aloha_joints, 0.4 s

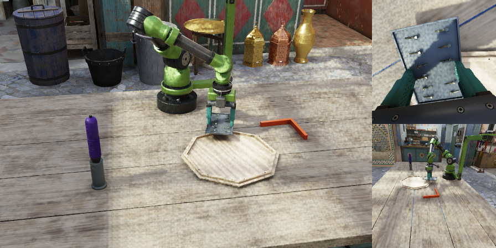R joints 45 49 86 134 -80 70 79, 262 124 817, 0 1 -100, 32 95 1, 72. Camera 1481 -205 1527, -86 14 -50, 16 99 1
[0.777, 0.861, 1.499, 2.338, -1.400, 1.226, 1.379, 0.77]

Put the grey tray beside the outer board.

[1.042, 0.865, 1.496, 2.314, -1.400, 1.245, 1.142, 0.88]
